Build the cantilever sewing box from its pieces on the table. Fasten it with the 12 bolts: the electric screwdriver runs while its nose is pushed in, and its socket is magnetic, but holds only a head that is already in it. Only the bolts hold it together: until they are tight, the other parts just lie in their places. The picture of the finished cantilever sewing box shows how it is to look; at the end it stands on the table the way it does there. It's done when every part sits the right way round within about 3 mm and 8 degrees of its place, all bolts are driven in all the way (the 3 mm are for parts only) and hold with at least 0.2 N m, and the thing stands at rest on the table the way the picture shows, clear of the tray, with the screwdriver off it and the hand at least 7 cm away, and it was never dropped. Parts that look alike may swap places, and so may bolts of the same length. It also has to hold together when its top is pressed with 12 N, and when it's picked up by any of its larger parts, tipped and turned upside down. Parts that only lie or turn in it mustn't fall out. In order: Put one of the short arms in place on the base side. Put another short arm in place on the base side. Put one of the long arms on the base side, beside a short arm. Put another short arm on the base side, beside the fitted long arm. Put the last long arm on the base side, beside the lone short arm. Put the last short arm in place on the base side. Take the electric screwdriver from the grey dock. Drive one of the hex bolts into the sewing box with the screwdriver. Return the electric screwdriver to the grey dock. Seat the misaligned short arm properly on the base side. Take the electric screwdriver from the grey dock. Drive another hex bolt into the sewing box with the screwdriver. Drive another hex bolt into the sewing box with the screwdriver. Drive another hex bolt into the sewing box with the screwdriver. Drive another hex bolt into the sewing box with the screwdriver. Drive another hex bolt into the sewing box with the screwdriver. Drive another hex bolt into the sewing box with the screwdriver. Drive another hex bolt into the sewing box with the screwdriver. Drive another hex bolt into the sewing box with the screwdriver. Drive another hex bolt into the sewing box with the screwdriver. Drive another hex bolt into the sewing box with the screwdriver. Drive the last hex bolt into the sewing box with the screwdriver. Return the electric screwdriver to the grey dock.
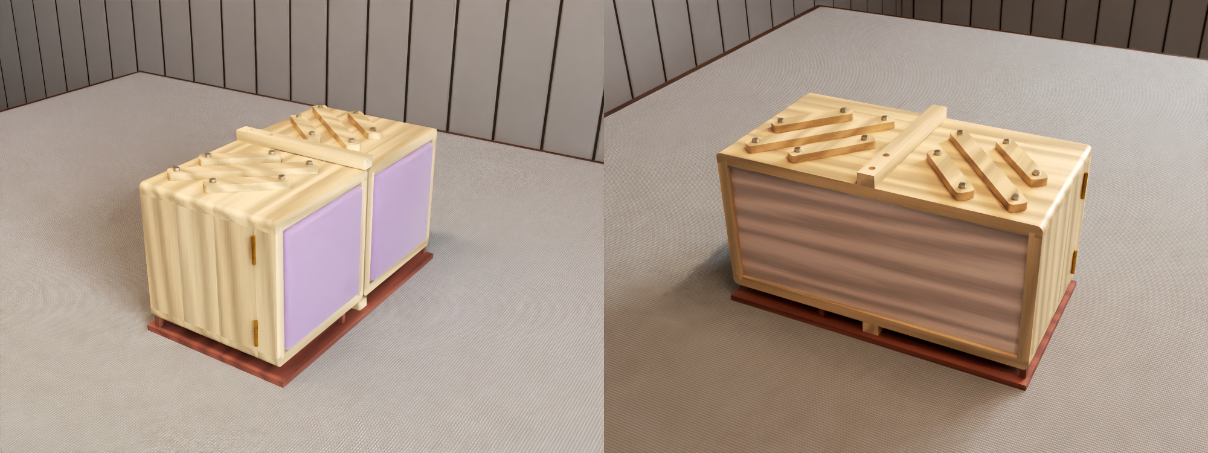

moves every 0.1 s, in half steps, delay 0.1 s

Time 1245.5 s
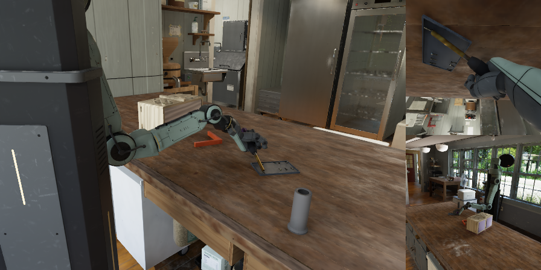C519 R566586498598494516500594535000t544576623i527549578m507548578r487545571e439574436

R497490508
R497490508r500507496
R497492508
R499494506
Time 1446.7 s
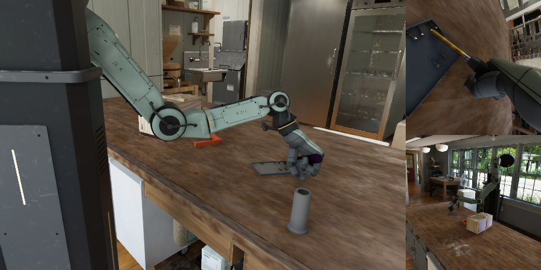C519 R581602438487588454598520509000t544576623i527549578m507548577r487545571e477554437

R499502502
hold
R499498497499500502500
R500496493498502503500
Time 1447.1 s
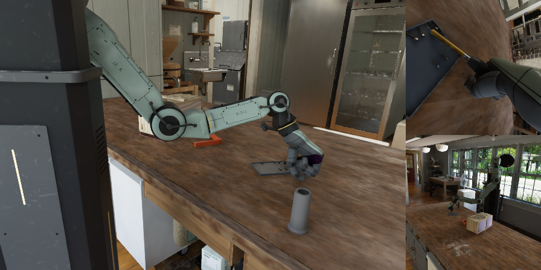C519 R580603438486588455598520509000t544576623i527549578m507548577r487545571e477554437

R497494493497506508500
R494492499497508512500
R492492502496508514500
R492494505497506512500
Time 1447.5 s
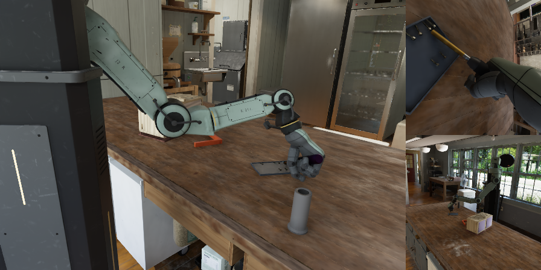C519 R579602437478586454596527504000t544576623i527549578m507548577r487545571e480552437

R494496506
R497498505r500503496
R498500503500500500500
R499502502
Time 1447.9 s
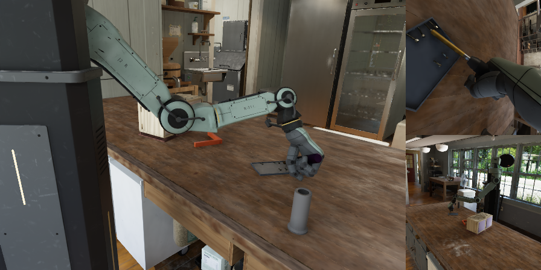C519 R578601438473584453595531502000t544576623i527549578m507548577r487545571e483549439

R499504502
R500502500
R500498496499500502500i500507492
R500494493498502503500
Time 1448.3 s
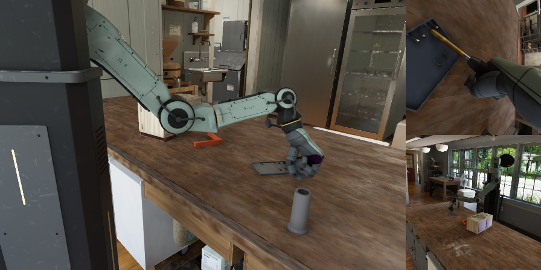C519 R578602438473585454595532503000t544576623i527549578m507548577r487545571e483549439

R496494495497506508500r499503496
R494494499499508513500
R494496501499508516500
R495498504500506512500
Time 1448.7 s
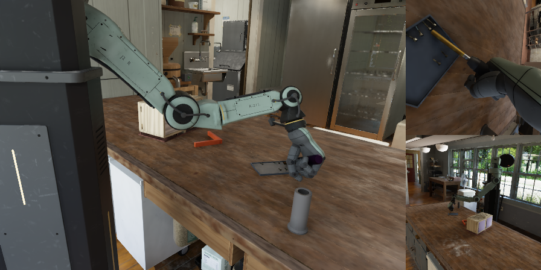C519 R577601437464582455592539498000t544576623i527549578m507548577r486545571e486546439

R497498505
R498498503i501507492
R498500503500500500500
R498502503
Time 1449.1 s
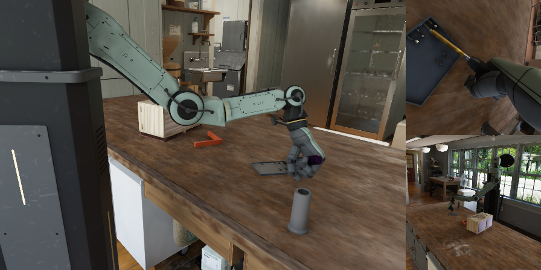C519 R576601438460580455590543496000t544576623i527549578m507548577r486545571e489543440

R499502502r500503496
R499502502
R499498502
R500496500
R501494498
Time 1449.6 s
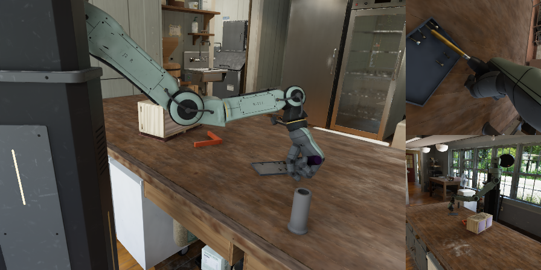C519 R576601439460580456590543496000t544576623i527549578m507548577r487545571e489543440

R502492497
R501490494
R501490491
R501490491r500503497
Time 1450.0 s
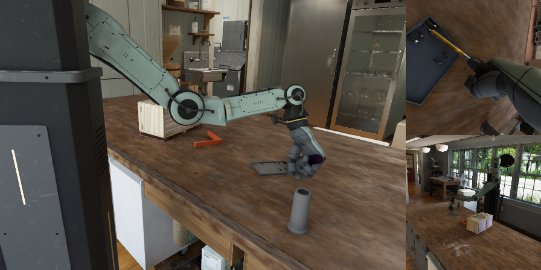C519 R576600438460580455590543496000t544576623i527549578m507548577r487545571e489543440

R503490492i501507493
R503492492
R501492494
hold
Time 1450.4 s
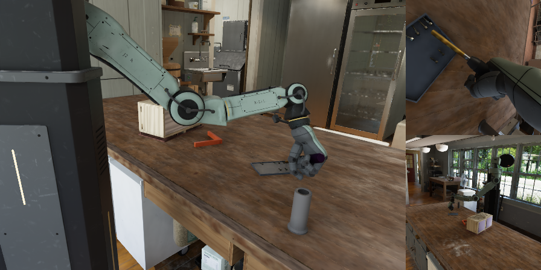C519 R576599436460580455590543496000t544576623i527549578m507548577r487545571e490543439

hold
hold
hold
hold
hold
hold
Ri501507492
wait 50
Ri500507492
Rr500504496
hold
hold
hold
hold
hold
Ri501507492r499503496
hold
hold
hold
hold
hold
hold
hold
hold
hold
Rr500504497
hold
hold
hold
Ri501506492
hold
Rr500503496
hold
hold
hold
hold
hold
hold
hold
hold
hold
hold
R497500501501502503500
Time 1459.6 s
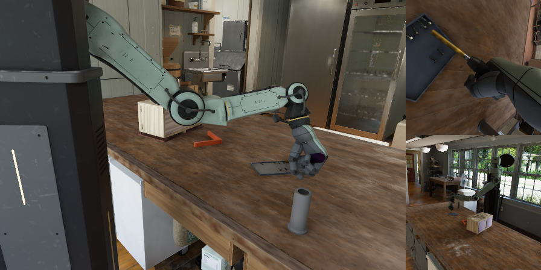C519 R576598436460580455590543496000t544576624i527549578m507548577r487545571e490543439

R496502502503504507500
R494504506503506511500
R491508506503508514500
R491508506504506512500
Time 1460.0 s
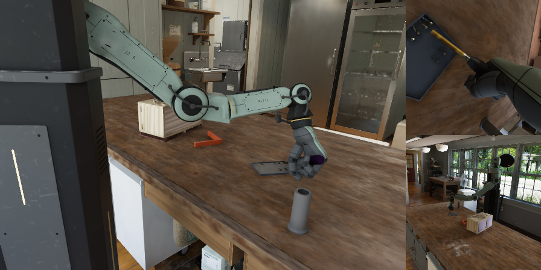C519 R575599437453577457587549493000t544576624i527549578m507548577r487545571e492540439

R492506505502504508500
R496504502
R499502502502502501500i501507492
hold
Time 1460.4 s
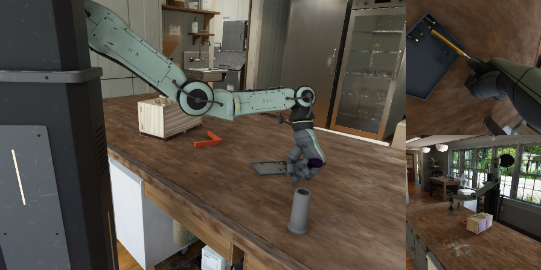C519 R573601438447575459583554491000t544576624i527549578m507548577r487545571e496536440

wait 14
Rr499503497
hold
hold
hold
hold
hold
hold
Rr500503497
hold
hold
hold
hold
hold
hold
hold
hold
Ri500507492
hold
Rr500503496
hold
hold
hold
hold
Ri501507493
hold
hold
R493496503498504499500
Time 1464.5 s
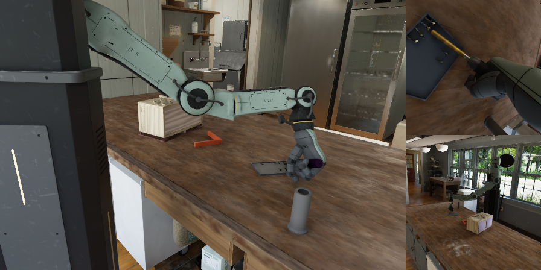C519 R573601438447575460583555491000t544576623i527549578m507548577r487545571e496536440

R490494505497508498500
hold
R498496503
R500498504
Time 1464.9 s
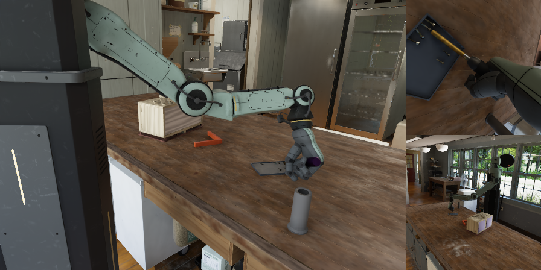C519 R572600438446574461583554487000t544576623i527549578m507548577r487545571e495537440

R500498504
R498500503
R498500503i501507492
R499502502
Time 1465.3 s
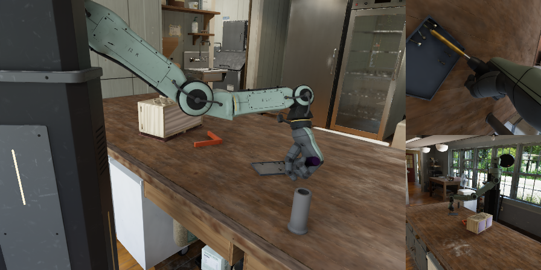C519 R572600439446574461583554487000t544576623i527549578m507548577r487545571e495537441

R499504502
R499504502
Rr500503497
R500498496
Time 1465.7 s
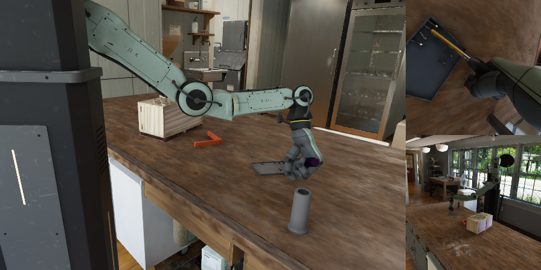C519 R572601440446575462583554488000t544576623i527549578m507548577r487545571e495537441

R501496494499500502500
R499494494499504506500
R497494498498506511500
R496494502500506512500
